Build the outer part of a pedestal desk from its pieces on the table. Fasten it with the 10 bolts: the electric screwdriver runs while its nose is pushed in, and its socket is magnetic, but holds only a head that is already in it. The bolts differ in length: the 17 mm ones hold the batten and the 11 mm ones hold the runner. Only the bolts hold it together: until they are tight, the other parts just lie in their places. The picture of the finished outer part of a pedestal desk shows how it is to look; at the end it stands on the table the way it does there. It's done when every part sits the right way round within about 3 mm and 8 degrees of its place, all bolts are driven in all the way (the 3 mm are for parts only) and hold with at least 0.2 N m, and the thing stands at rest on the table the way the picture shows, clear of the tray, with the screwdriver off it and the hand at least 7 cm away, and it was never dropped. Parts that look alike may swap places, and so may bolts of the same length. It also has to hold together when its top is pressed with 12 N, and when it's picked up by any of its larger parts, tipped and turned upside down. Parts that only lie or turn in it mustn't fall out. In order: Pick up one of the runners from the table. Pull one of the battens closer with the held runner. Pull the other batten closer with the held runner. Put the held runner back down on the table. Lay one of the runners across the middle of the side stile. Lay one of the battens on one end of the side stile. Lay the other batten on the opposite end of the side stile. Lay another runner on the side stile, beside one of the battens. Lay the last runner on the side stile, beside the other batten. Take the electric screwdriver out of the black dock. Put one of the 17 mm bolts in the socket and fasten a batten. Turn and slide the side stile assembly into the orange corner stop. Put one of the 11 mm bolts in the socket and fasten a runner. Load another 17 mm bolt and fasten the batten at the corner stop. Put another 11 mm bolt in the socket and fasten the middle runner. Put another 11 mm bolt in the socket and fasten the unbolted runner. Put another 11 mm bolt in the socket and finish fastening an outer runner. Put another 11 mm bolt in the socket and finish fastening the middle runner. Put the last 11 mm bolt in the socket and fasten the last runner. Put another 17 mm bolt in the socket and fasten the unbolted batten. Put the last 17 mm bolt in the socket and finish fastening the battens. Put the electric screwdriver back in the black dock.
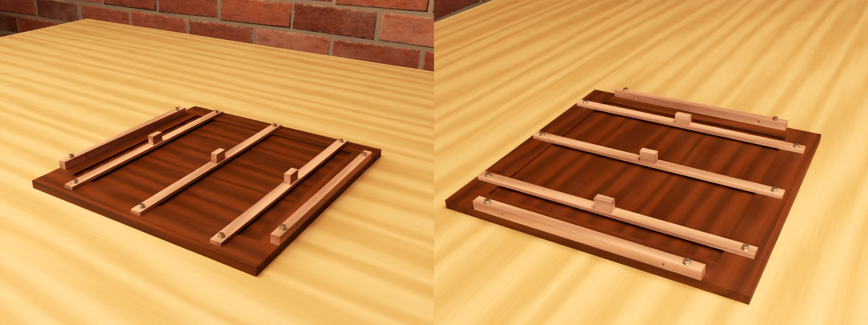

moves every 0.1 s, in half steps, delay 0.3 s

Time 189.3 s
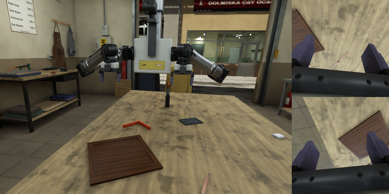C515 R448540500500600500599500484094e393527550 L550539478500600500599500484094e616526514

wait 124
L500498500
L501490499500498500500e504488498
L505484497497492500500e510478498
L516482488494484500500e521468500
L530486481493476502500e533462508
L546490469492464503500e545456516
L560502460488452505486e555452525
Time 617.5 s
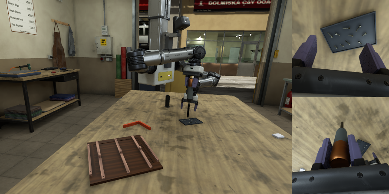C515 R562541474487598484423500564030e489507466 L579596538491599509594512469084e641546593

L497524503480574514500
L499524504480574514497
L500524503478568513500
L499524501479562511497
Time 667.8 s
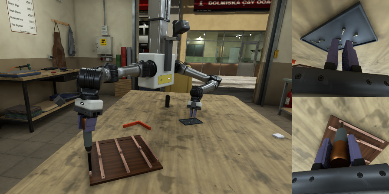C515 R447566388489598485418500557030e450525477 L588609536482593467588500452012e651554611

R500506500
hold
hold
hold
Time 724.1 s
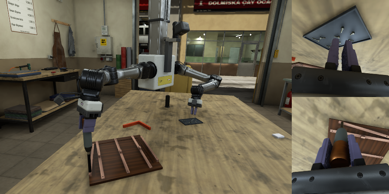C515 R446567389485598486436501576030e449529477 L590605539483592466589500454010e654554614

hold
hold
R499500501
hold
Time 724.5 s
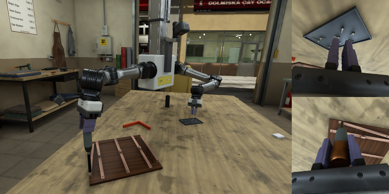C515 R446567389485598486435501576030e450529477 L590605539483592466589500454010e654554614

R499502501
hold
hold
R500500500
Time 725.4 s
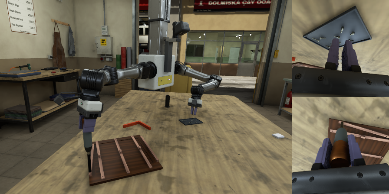C515 R446567389485598486436501576030e449529477 L590605540483593466589500454010e654554614

hold
R499500501
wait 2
R500502500
R500502500501492501500
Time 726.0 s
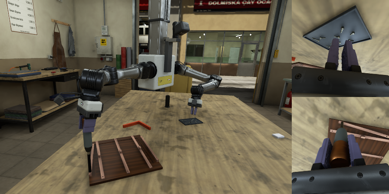C515 R446567389485598486436501576030e449529477 L590605540483593466589500454010e654554614

R500502500501480501500
R500502500500468500500
R501502501501462501500
R501500501500462503500
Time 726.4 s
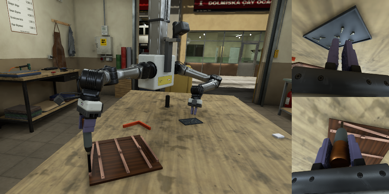C515 R446567389486598485433501574030e449529478 L590605539483592466589499454010e654554614

R501502501500462503500
R500502500501462501500
R500502500501460501500
R501502501501462501500
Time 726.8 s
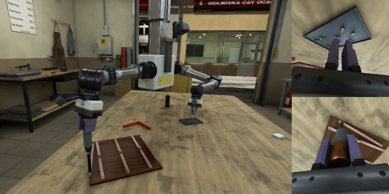C515 R446567389489598482416501554030e446529479 L590605540483593466589500454010e654554614

R501500501501464501500
R501502501501470501500
R500502500501478501500
R501502501501486501500
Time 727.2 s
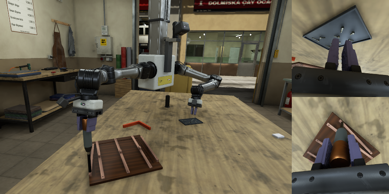C515 R447567389494598480404501529030e445529480 L590605539483592466589500454010e654554614

hold
hold
R499500501
hold
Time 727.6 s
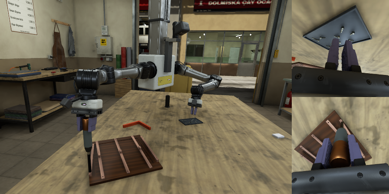C515 R447567389497598479401500515030e445529480 L590605539483592466589500454010e654554614

hold
hold
hold
R499502501
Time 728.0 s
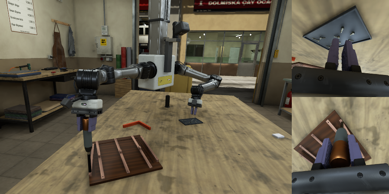C515 R447567389497598479401500515030e445529480 L590605540483593466589500454010e654554614

hold
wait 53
R503502503500500503500
R510502501502500507500
R527504497503500518500
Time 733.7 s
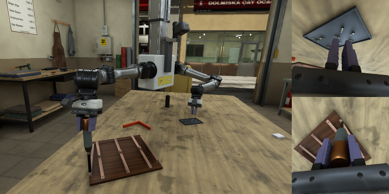C515 R447567389497598479401500515030e445529480 L590605539483593466589500454010e654554614

R545506494506500529500
R555510492506500535500
R556514494506500535500
R553518494506500535500
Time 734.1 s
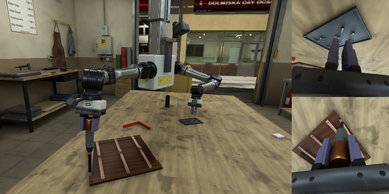C515 R452567388485597481402488515030e448529478 L590605540483593466589499454010e654554614

R553522494506500535500
R551524494506500535500
R546522496506500532500
R528508498504500520500
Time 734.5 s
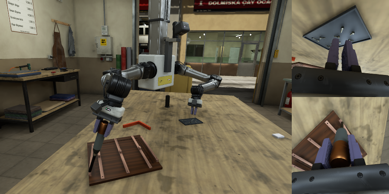C515 R463570386460590484408462514030e460533473 L590605539483593466589499454010e654554614

R510492501
R499486501
R499490499
hold
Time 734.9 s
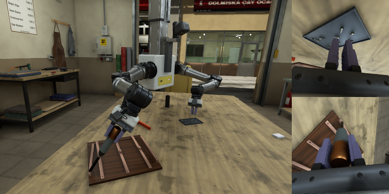C515 R470572386447584487415448513030e468534470 L590605540483593466589499454010e654554614

hold
hold
hold
R499498499
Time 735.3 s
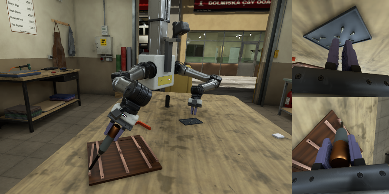C515 R470571386447584487415449513030e468534470 L590605540483593466589499454010e654554614

R496496499499504499500
R491492498496510496500
R484486500490520491500
R479482500487526488500
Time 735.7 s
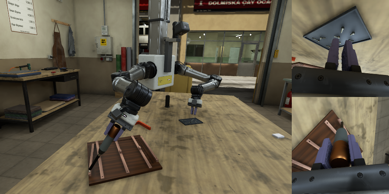C515 R469571386447584487415449514030e468534470 L590605540483593466589500454010e654554614

R473480500485532487500
R472482499484534485500
R470482500483536483500
R470484503485536484500
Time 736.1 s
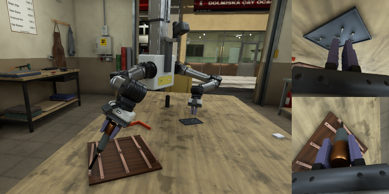C515 R465568386452587488415458533030e466533470 L590605540483593466589500454010e654554614

R470486503486536485500
R472490505486536485500
R472492505488538484500
R471492506488538484500
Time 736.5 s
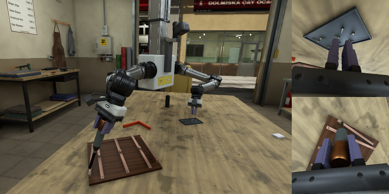C515 R459565386460591490423472558030e463531471 L590605540483593466589500454010e654554614

R473494506488538484500
R473498506489538485500
R473502506492538485500
R475502507492538485500
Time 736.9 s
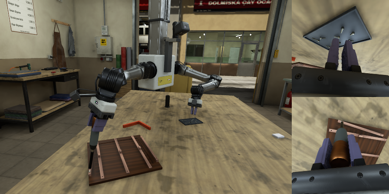C515 R453564388469595491440487579030e459531473 L590605540483593466589500454010e654554614

R478502507493536486500
R481502507494532489500
R485502505497522492500
R490500502497514495500
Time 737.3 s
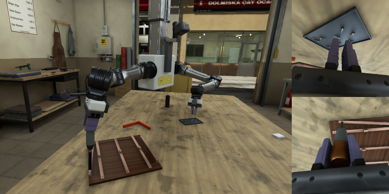C515 R448565389477597493462498593030e457530473 L590605540483593466589500454010e654554614

R494498500
hold
R500498500500500500500
hold
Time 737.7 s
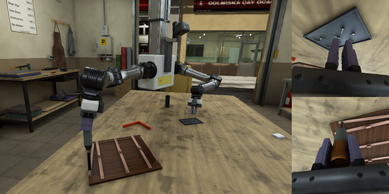C515 R446565390480598493474501596030e456530474 L590605540483593466589500454010e654554614

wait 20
R501498499
R501500499
hold
R499502499
hold
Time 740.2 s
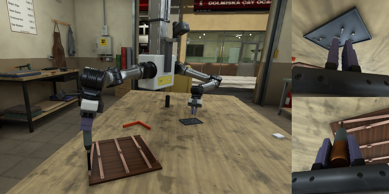C515 R446565390480598493474501596030e456530474 L590605540483593466589500454010e654554614

R501502499
R501502499
R500504500
R499504501
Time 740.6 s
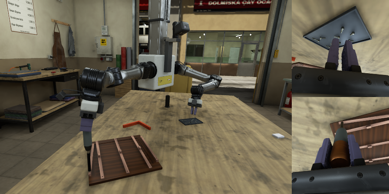C515 R446566390480598493474501596030e456531474 L590605540483593466589500454010e654554614

R500498500
hold
hold
hold
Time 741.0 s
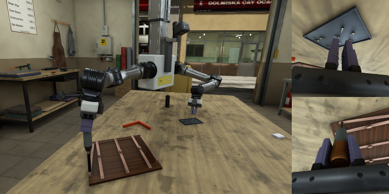C515 R446566390481598493474501596030e456531474 L590605539483592466589500454010e654554614

hold
hold
hold
hold
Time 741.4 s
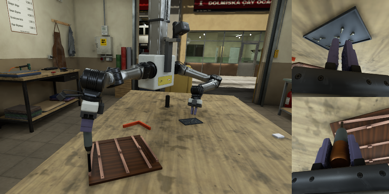C515 R446566390480598493474501596030e456531474 L590605540483593466589500454010e654554614

hold
hold
hold
hold
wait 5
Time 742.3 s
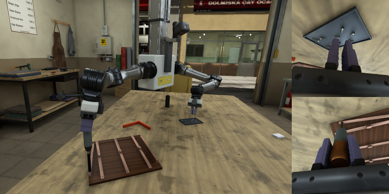C515 R446566390480598493474501596030e456531474 L590605540483593466589500454010e654554614

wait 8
R499500501500506500500
R497504500500512500500
R499506501500512500500
R500506503500508500500
R500504503500498500500
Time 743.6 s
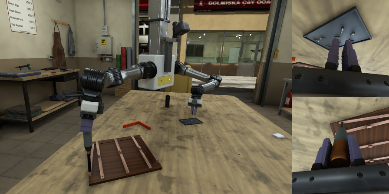C515 R446566390480598494478501597030e456531474 L590605540483593466589500454010e654554614

R497502500500486500500
R499502499500474500500
R500504500500468500500
R500502500501464501500
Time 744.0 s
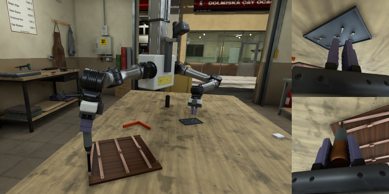C515 R446566390481598494477502597030e456531474 L590605540483593466589500454010e654554614

R500502500501462501500
R501502499500460500500
R501502499500460500500
R501502499500460500500
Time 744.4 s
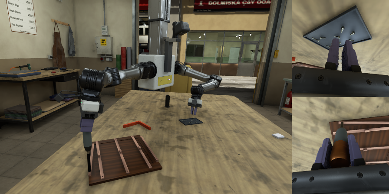C515 R446566390482598490454501589030e452531476 L590605540483593466589500454010e654554614

R503500500501460501500
R503502500500460500500
R501502501500462500500
R501502501500462500500
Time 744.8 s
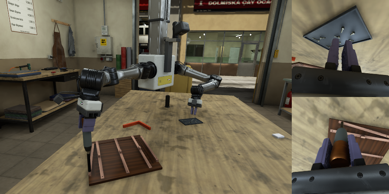C515 R446566389485598485431501572030e449530478 L590605540483592466589500454010e654554614

R503502500501460501500
R503500500501460501500
R503502500501462501500
R500502500500464500500
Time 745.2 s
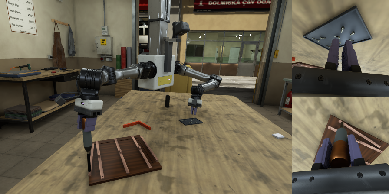C515 R446566389490598481413500550030e446530479 L590605540483592466589500454010e654554614

R500502500500466500500
R501500501500470500500
R501500501501478501500
R500502500500488500500
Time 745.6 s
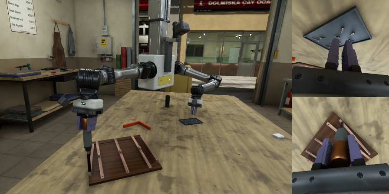C515 R446566389495598480403500526030e445529480 L590605540483592466589500454010e654554614

hold
hold
R500498500
hold
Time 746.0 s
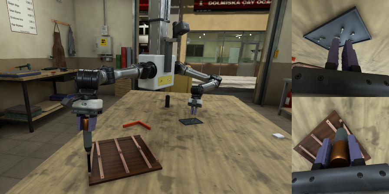C515 R447567389497598479401500515030e445529480 L590605540483593466589500454010e654554614

hold
Re504512498
R500500500
hold
hold
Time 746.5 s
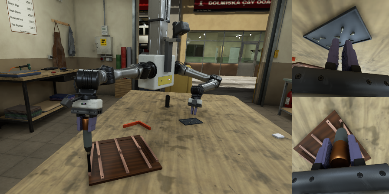C515 R447567389497598479401500516030e445530480 L590605540483593466589500454010e654554614

hold
R500502500
hold
hold
hold
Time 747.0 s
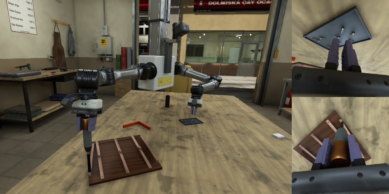C515 R447567389497598479401500516030e445531480 L590605540483593466589500454010e654554614

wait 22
R503500500501500501500
R507500498502500504500
R522502496502500515500
R541504493505500528500
R552508493505500534500
